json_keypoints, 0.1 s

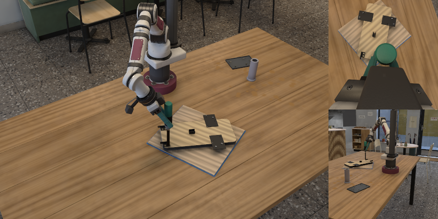R 395 -215 162, 19 46 -87, 93 -37 0, 30. Camera 1183 -754 1045, -63 42 -65, 55 83 0
{"arm": {"points": [372.7, -270.3, 265.9, 372.2, -205.3, 161.9, 418.3, -223.7, 162.1]}}

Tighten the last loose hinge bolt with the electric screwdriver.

{"arm": {"points": [372.9, -269.6, 262.1, 385.7, -209.3, 158.7, 404.6, -216.8, 158.6]}}
